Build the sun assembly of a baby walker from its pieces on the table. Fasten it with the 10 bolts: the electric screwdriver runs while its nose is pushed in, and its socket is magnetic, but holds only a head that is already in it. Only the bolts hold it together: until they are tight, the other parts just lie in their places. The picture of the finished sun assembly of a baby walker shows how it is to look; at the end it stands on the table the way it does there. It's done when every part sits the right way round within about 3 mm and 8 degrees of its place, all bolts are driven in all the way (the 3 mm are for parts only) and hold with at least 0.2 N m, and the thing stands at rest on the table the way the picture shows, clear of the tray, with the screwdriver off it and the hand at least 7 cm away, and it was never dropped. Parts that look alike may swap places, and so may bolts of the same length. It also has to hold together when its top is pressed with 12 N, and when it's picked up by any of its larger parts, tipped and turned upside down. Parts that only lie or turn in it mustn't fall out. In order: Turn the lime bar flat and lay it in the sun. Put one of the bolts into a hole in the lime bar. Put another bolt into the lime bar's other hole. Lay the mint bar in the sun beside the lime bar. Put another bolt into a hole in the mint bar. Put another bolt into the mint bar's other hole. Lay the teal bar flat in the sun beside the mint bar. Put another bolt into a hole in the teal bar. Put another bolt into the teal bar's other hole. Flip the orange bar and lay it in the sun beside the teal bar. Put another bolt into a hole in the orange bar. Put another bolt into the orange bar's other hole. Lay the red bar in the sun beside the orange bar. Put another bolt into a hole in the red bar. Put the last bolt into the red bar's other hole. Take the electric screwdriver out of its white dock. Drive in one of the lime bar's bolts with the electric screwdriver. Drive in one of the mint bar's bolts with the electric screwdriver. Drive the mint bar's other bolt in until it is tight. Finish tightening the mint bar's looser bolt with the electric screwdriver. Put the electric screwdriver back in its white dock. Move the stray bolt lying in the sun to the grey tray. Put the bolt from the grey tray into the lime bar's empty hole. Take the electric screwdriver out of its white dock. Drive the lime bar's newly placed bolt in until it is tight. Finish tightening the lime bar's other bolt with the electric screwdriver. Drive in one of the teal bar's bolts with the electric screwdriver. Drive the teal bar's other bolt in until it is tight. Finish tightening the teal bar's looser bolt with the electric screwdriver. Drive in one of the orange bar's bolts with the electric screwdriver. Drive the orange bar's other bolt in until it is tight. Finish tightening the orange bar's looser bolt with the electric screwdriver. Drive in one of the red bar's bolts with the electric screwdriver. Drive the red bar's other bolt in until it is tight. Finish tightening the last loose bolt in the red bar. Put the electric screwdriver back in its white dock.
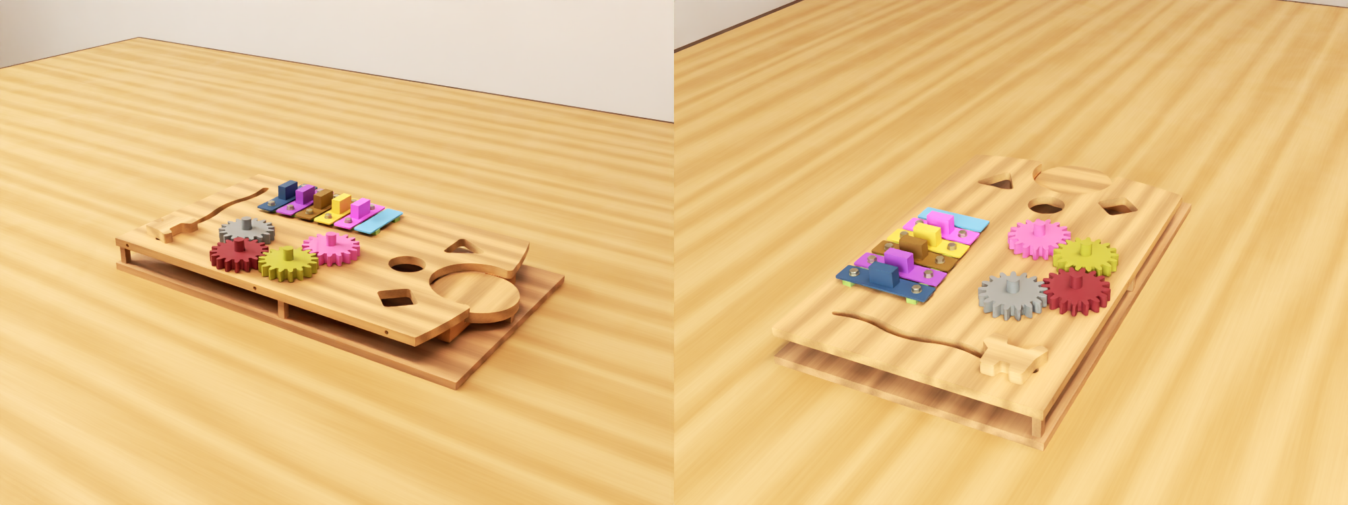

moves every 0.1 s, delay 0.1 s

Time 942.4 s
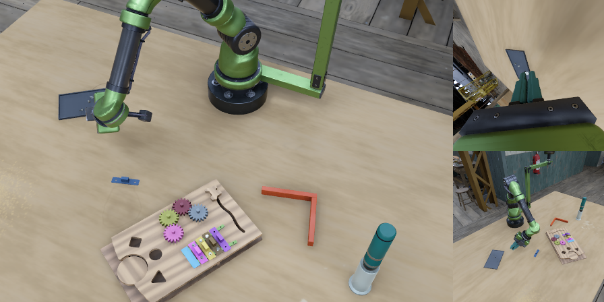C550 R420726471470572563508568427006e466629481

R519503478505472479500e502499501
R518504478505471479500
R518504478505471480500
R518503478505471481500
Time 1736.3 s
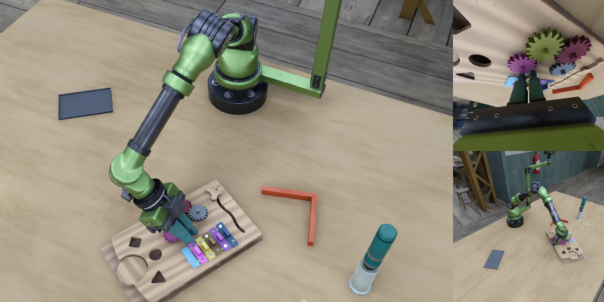C550 R479735385551584481534500594011e491644446

hold
hold
hold
hold
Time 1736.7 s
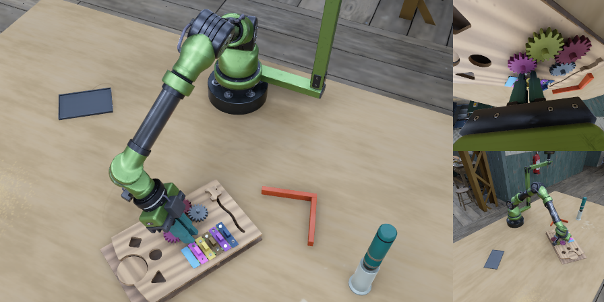C550 R479735385551584481534500594011e492644446

hold
hold
hold
hold
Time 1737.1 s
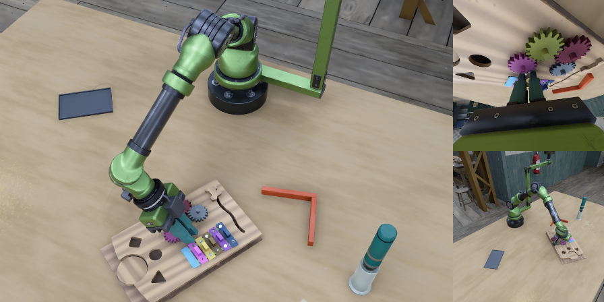C550 R479735385551584481534500594011e492644446

hold
hold
hold
hold
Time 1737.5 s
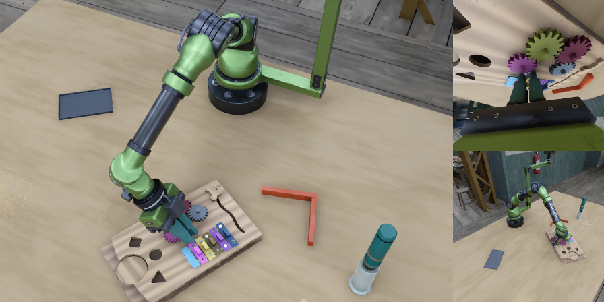C550 R479735385551584481534500594011e492644446

hold
hold
hold
hold
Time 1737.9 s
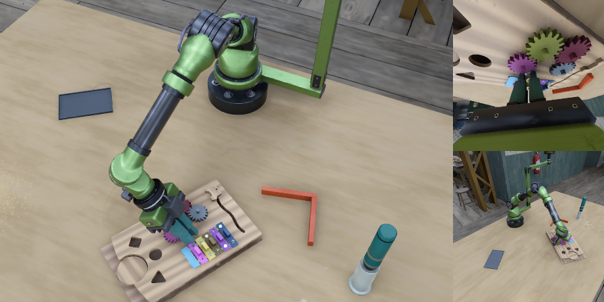C550 R479735385551584481534500594011e492644446

hold
hold
hold
hold
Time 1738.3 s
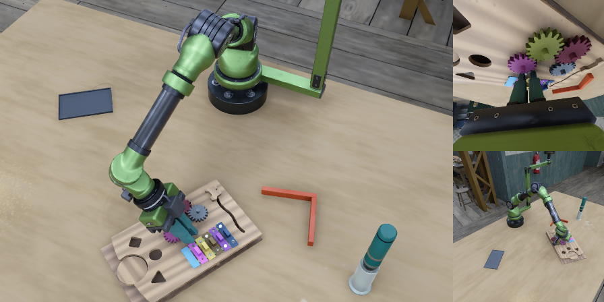C550 R479735385551584481534500594011e492644446

hold
hold
hold
hold
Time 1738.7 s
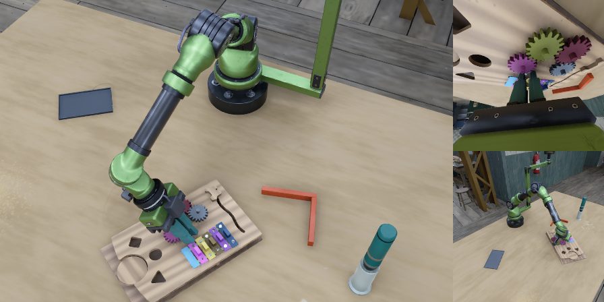C550 R479735385551584481534500594011e492644446

hold
hold
hold
hold
